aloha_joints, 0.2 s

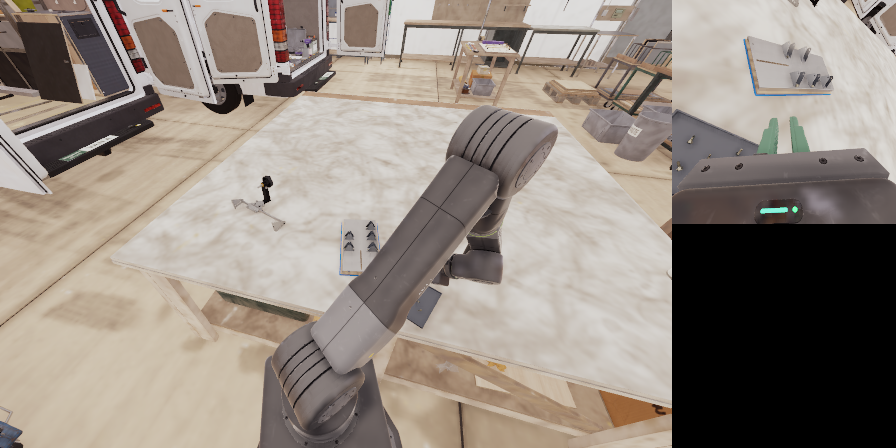R joints 62 53 87 59 65 -1, 390 -325 85, 64 45 -63, 77 -31 56, 16. Torso joints 449. Base. Camera -87 -14 735, 73 -10 -68, -13 -99 0
[1.081, 0.917, 1.524, 1.024, 1.141, -0.016, 0.15, 0.449, 0.000, 0.000, 0.000]

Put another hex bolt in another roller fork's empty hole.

[1.107, 0.920, 1.553, 1.040, 1.100, 0.150, 0.15, 0.449, 0.000, 0.000, 0.000]
